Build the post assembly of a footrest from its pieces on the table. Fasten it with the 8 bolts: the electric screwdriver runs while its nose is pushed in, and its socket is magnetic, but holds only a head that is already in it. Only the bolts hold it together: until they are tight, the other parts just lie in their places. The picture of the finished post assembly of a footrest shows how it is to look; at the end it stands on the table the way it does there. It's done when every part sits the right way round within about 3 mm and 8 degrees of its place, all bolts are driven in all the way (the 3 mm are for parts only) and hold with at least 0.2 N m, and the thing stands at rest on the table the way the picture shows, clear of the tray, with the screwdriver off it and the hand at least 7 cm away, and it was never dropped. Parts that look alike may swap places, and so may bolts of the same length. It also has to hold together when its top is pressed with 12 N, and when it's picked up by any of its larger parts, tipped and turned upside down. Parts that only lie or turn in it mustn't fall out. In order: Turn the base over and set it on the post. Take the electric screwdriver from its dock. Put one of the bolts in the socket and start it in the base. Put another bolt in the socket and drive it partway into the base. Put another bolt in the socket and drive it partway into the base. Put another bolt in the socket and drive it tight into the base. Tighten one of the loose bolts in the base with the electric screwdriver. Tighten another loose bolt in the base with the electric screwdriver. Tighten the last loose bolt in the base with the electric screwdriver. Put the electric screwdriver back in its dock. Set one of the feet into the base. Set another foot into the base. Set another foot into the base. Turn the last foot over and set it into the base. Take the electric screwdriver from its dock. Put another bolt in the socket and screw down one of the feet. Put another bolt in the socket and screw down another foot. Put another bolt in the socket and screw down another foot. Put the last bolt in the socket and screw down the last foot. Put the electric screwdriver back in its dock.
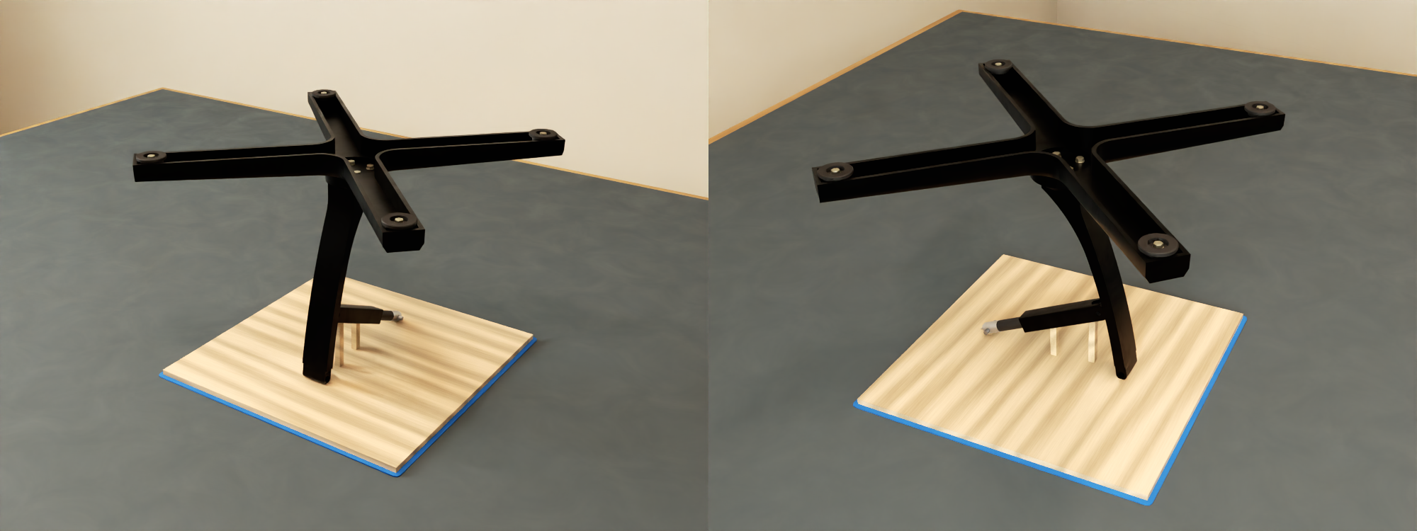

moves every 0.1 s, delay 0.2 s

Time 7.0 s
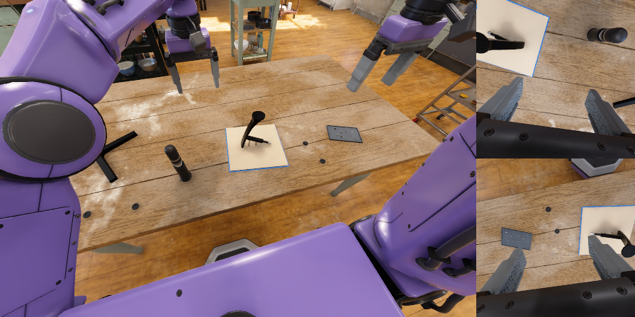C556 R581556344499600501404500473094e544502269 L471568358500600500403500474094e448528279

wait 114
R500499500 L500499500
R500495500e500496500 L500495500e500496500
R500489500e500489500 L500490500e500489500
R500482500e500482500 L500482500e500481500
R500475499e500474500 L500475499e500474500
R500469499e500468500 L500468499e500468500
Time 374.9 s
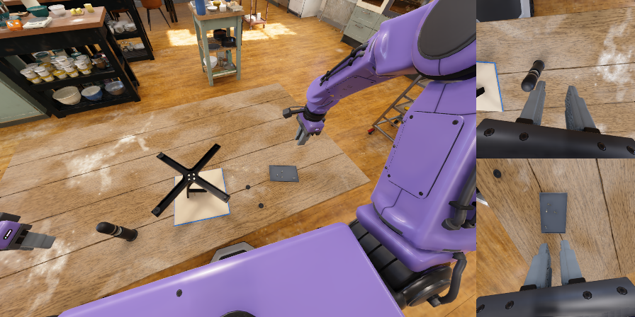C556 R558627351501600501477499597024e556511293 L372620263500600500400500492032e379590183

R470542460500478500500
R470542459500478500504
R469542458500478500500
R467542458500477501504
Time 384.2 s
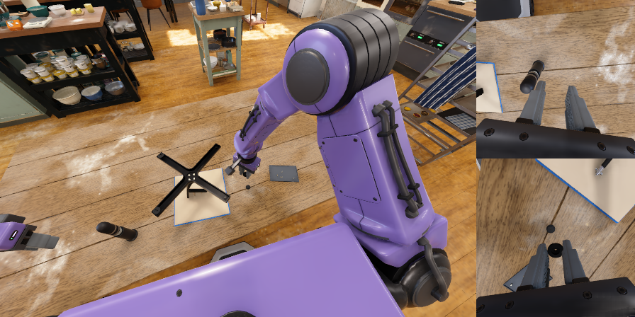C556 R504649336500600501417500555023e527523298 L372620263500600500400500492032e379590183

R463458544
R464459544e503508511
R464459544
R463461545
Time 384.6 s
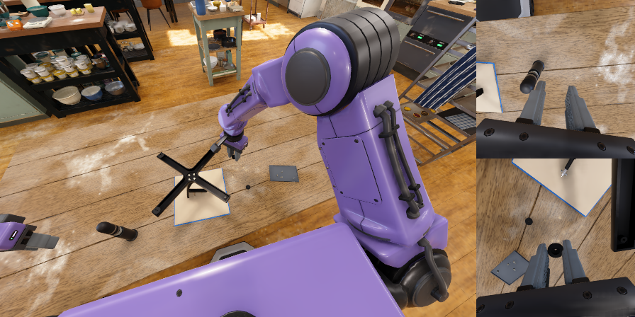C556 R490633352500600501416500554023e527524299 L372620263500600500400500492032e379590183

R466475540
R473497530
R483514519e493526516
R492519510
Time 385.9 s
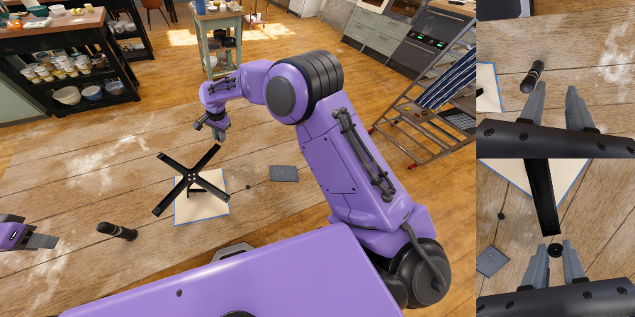C556 R479632366500600501416500554023e523536307 L372620263500600500400500492032e379590183

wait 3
R498500495
R494501489e503497499
R491502485
R490503484e503497500
R491504486
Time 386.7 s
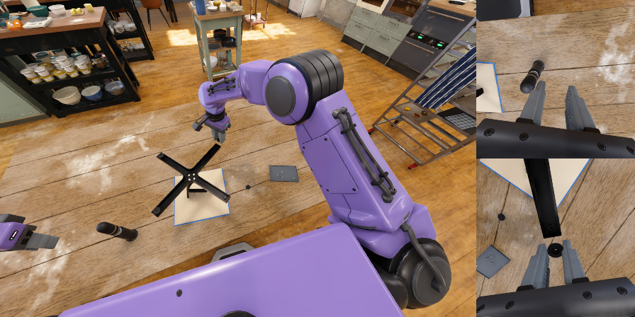C556 R478632364500600501416500554023e524535307 L372620263500600500400500492032e379590183

R494505489
R496504493
R498503496
hold
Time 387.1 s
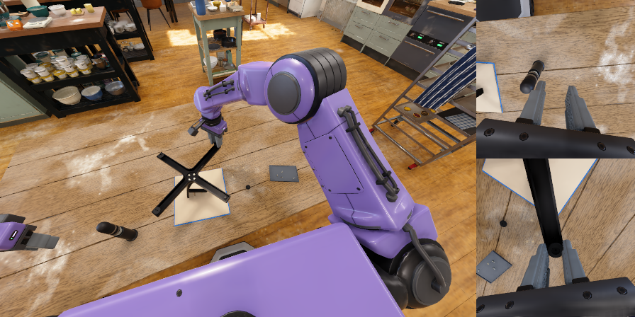C556 R475633359500600501416500554023e523534306 L372620263500600500400500492032e379590183

hold
hold
hold
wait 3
R501500499
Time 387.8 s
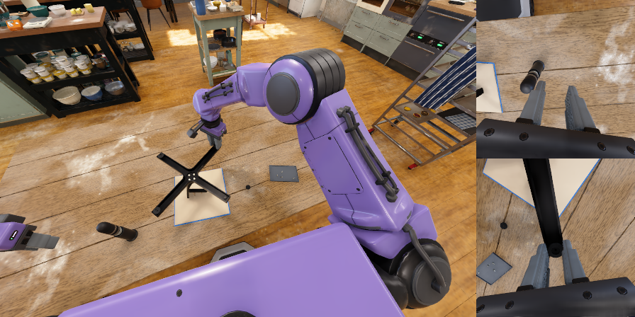C556 R475634359500600501416500554023e523534306 L372620263500600500400500492032e379590183

R501502499
R501503499
R501504500
R500504500
R500504500
R500504499
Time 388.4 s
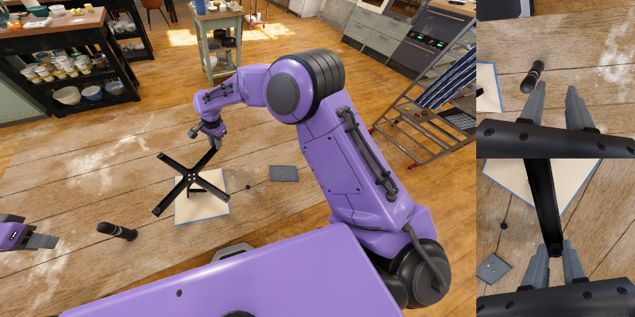C556 R475635359500600501416500554023e523535306 L372620263500600500400500492032e379590183

R500504500
R500500500
hold
hold
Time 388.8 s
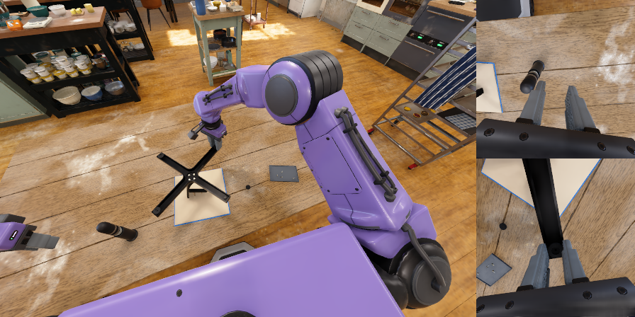C556 R475636359500600501416499554023e523535307 L372620263500600500400500492032e379590183

hold
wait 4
R500500500500500500514
R500500500500500500509
hold
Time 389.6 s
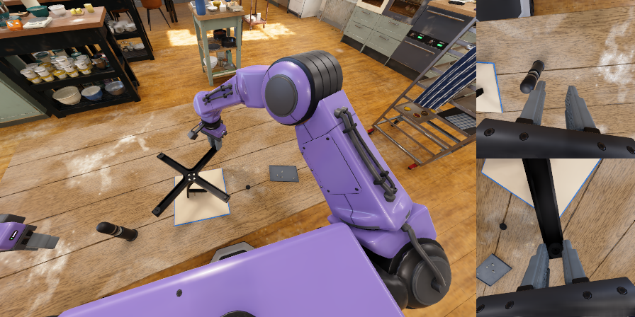C556 R475636359500600501416500554023e523535306 L372620263500600500400500492032e379590183

hold
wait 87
R501497500
R501491500
R504485498500500500504
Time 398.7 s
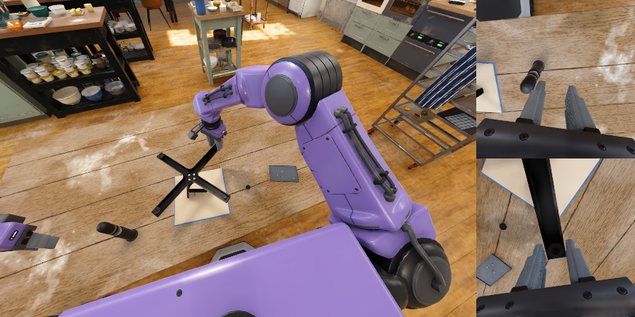C556 R475635359500600501416500554032e523535306 L372620263500600500400500492032e379590183

R511483493
R521489487
R531509480
R538529476
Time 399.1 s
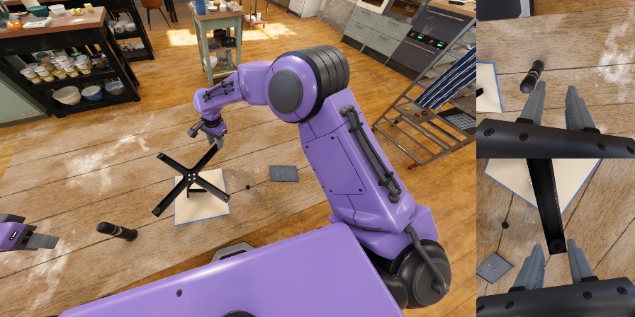C556 R477631358500600501416499554036e525530304 L372620263500600500400500492032e380590183

R542543473
R543548473499500500503
R544550473
R544551472
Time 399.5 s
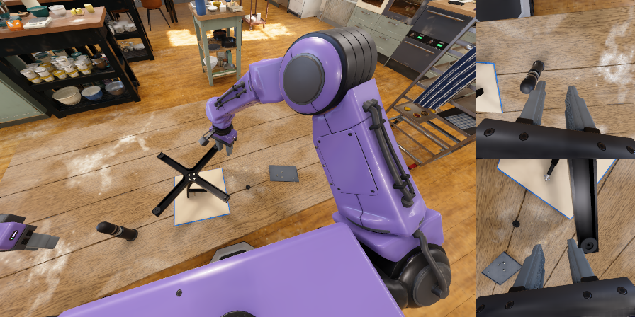C556 R490642349500600501416500554039e529528304 L372620263500600500400500492032e379590183

R544551472500501500500
R542551473500501500503
R538552476
R531552479
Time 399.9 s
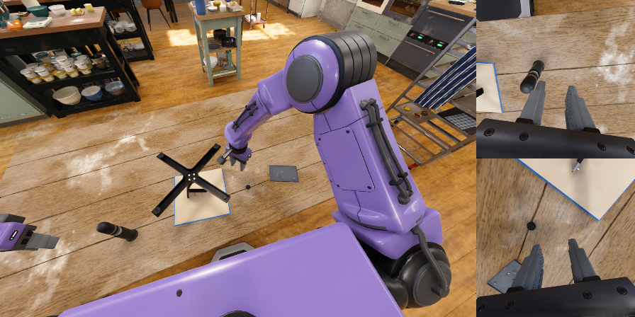C556 R504659341500600501417500555042e530531308 L372620263500600500400500492032e379590183

R522547486
R513539492
R506528497
R503519499
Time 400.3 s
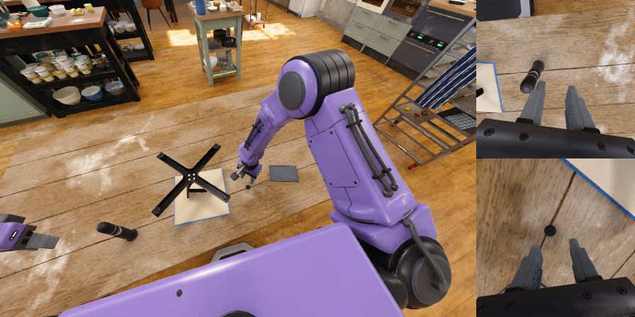C556 R512674335500600500417500555042e529540313 L372620263500600500400500492032e379590183

R501511500
R500505500
hold
hold
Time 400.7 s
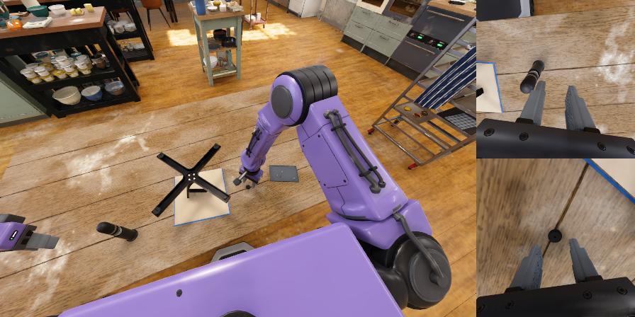C556 R513679335500600500417500555042e528545315 L372620263500600500400500492032e379590183

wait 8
R500501499
R499503498
R498505497
R498506497
R498506497
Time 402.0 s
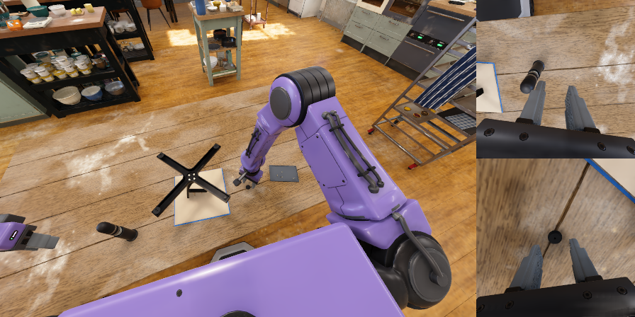C556 R512680335500600501417500555042e527545315 L372620263500600500400500492032e379590183

R498507497
R498507497
R498507497
R498507498
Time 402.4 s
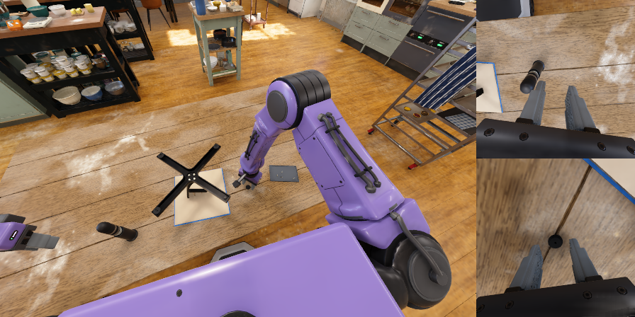C556 R512682334500600501417500555042e526547315 L372620263500600500400500492032e379590183

R499507498
R500507499
R500507499
R500506500
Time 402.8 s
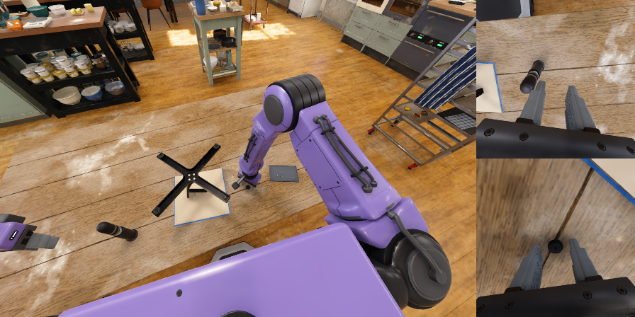C556 R511684333500600501417500555042e525549315 L372620263500600500400500492032e379590183

R500505500
R500505500
R501505499
R500505500
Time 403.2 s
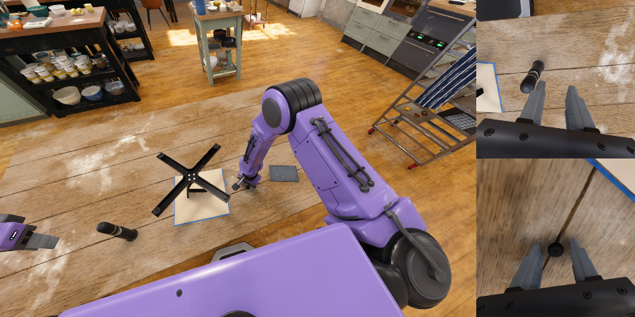C556 R511686333500600501417500555042e525551315 L372620263500600500400500492032e379590183

R500500500
hold
hold
hold
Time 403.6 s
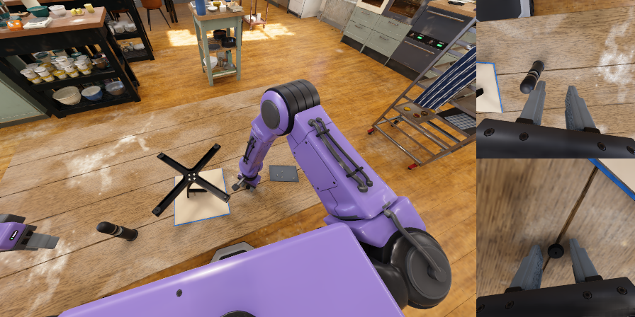C556 R511686333500600501417500555042e524551316 L372620263500600500400500492032e379590183

hold
hold
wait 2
R501499500500500500492
R501497500
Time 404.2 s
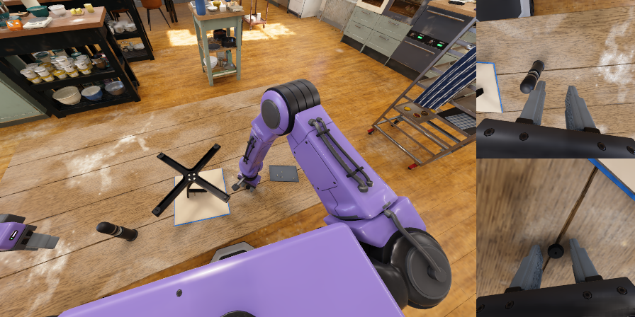C556 R511686333500600501417500555042e524551315 L372620263500600500400500492032e379590183

R501496500500500500497
R500496500
R500498500
hold
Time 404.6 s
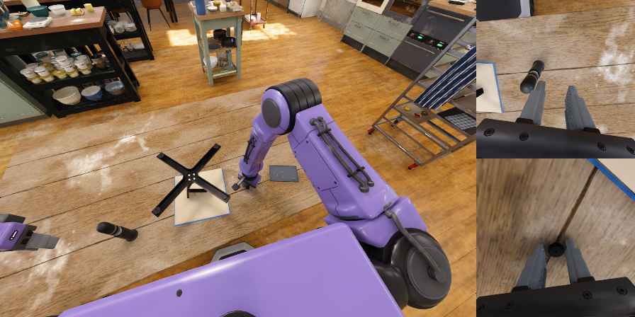C556 R511685333500600501417500555031e525550315 L372620263500600500400500492032e379590183

R500500500500500500469
hold
hold
hold
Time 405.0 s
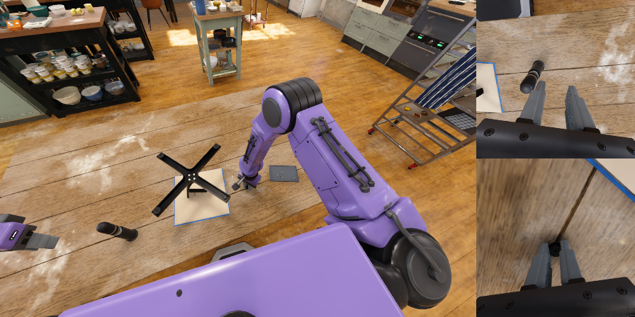C556 R511685333500600501417500555017e525550315 L372620263500600500400500492032e379590183

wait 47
R500496500
R500491500
R500476500 L508500504501499497500
R499459500 L519500510502497494500
R496445499500499502500 L534499518503495488500
R493437497499499504500 L548498526504493484500
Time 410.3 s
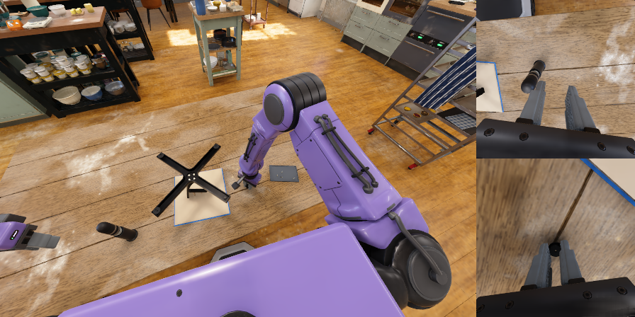C556 R511679333500600501417500555017e526544313 L374620264503600501400503491032e379590184

R485438495497498510500 L557496531504491480500
R476442493495496516500 L561493533504490478500
R469450492494495521500 L562491534503490477500e488492521
R467456492494495524500 L562489534503490477500
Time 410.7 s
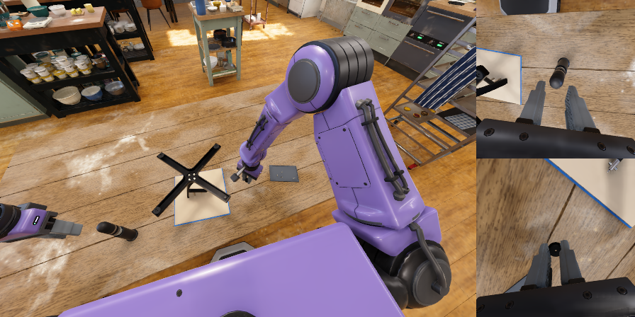C556 R506657332489599499416491553017e536529309 L393619275524597507405525481032e375587189

R466460493494495525500 L561486534503491477500
R466462492494495525500e569509509 L560483533503491476500
R466461492495495525500 L558481533502491476500
R468459491495495526500 L556479532501491476500
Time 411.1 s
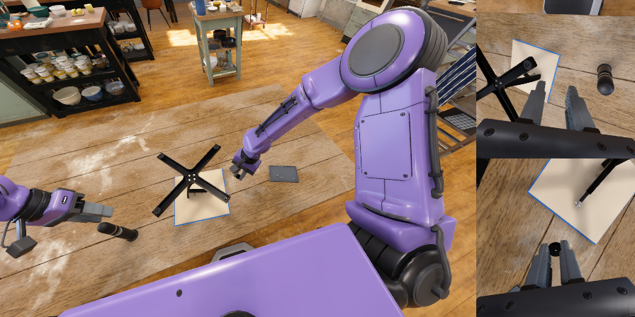C556 R495645329464593491418472549017e557526311 L412615285547588512417548473032e371583196

R469456492496495526500 L555477532501491476500
R471454492496496526500 L554474532501492475500
R473452493496496526500 L552472531500492475500
R475450494496496526500 L549469531500492475500
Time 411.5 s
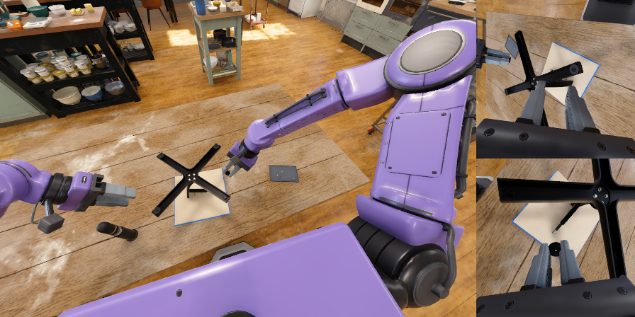C556 R487632326443581486424455547017e576532312 L428609294564575517432565467032e368576204

R478448496497496526500 L547467531499493475500
R480447497497497526500 L545466531499493475500
R482444498497497526500 L543465531498494475500
R484442499497497526500 L541465530498494475500
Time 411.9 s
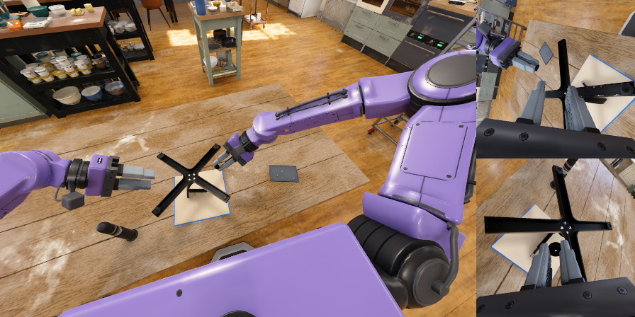C556 R478614325421558480440435546017e590542312 L445597305582553522457582461032e366567214

R487439500497498526500 L540464528498495475500
R490437501498498526500 L538463527498496475500
R493436501498498526500 L535461526497496475500
R497435501498499526500 L532461526497497475504e503500532
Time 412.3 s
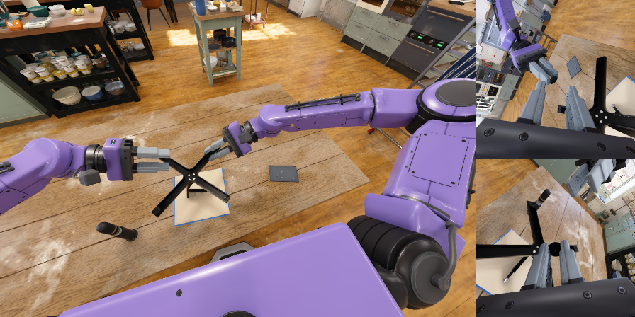C556 R474595324409534476459422546017e599552310 L458586314592530524482588457032e367560225

R501439502498499525500 L526463524497497477500
R503445502498500522500 L521467520498498479497
R504457502498500517500 L514474515498499483500
R503470501499500513500 L510481510499499487500
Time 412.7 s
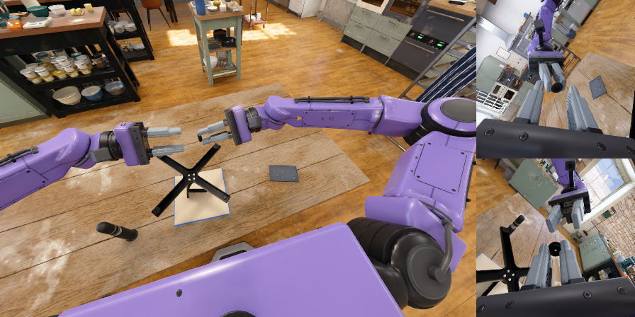C556 R474577325404512475477415547017e604559308 L466575320596511526502588453033e368560235

R502482500 L506488506
hold
L501497501500500498500
hold
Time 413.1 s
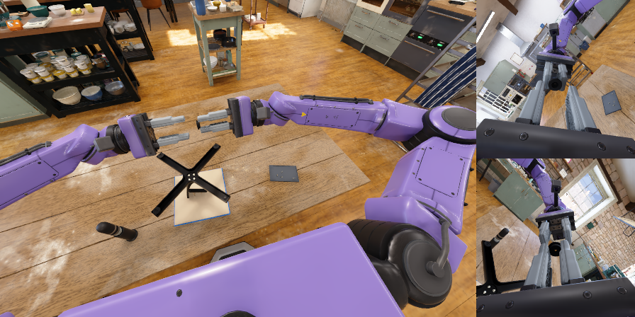C556 R475570325403501475487413548017e605562308 L468570323596501527512587453033e369561238

hold
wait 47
L502500501
L504500502
L506500502
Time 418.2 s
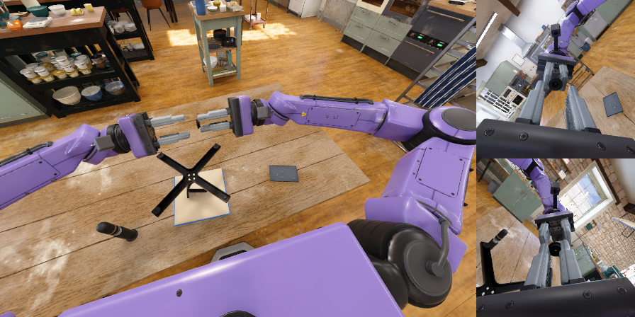C556 R475570325403501475487413548017e605562308 L468570323596500526513587453033e369561239

L507500503
L507500503
L507500503
L508500503
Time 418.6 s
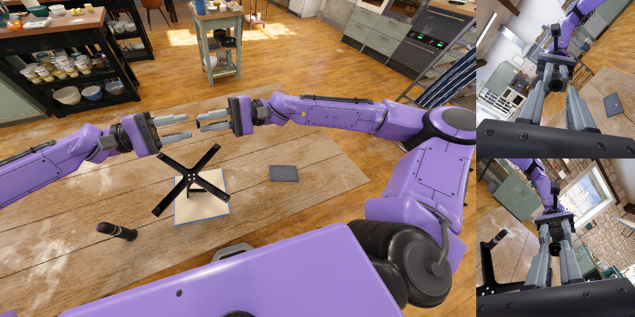C556 R475570325403501475487413548017e605562308 L470570324596500526513587452033e369561241

L508501502
L508501502
L507501502
L506501502
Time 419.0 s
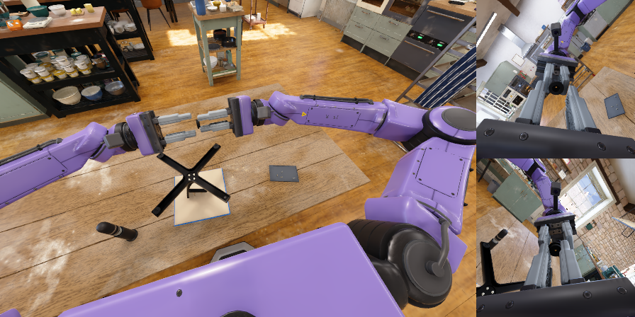C556 R475570325403501475487413548017e605562308 L473570325596500526513587453033e370560243

L505500501
L505500501
L504499501
L504500502
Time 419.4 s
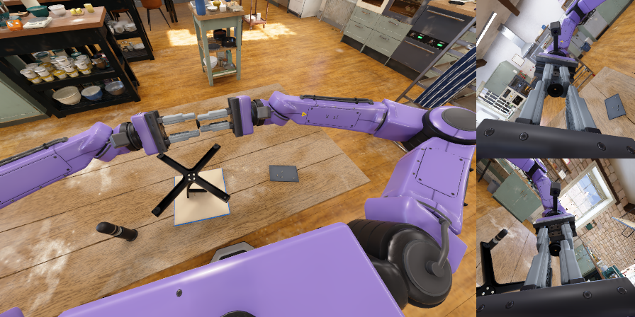C556 R475570325403501475487413548017e605562308 L475570325596500526513587453033e370560244

L504500502
R500500500 L500500500
hold
hold
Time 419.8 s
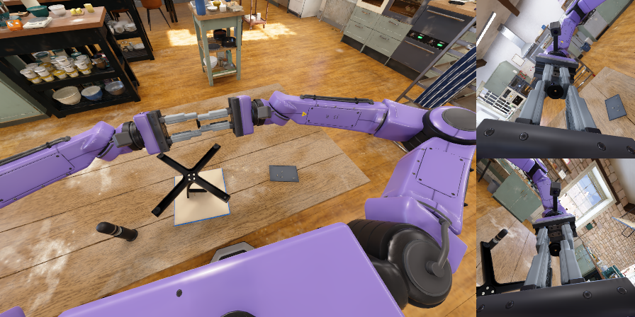C556 R476570326403501475487413548017e605562307 L476570326597500526513587453033e371560245

hold
hold
hold
hold
